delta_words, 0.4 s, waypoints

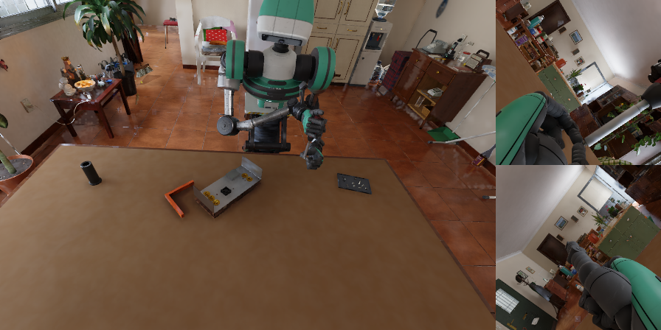R 333 417 682, 82 -8 -57, -57 -9 -81, 0, tips 67 94 79, 22 39 72, 5 33 61, -11 32 60, -28 41 71. L 276 603 712, -86 -19 -48, -50 9 86, 0, tips 18 -39 106, 19 -52 108, 6 -45 64, -10 -42 57, -22 -41 52. Base. Camera 1515, 5 68 74, 100 -7 0

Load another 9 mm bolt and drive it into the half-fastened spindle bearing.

R right 0 tipaway 0t497501500i500500496m500502496r500502498l500501499 L up 2 away 1t500498499i500502498m500501504r500501503l500502503 B500500500
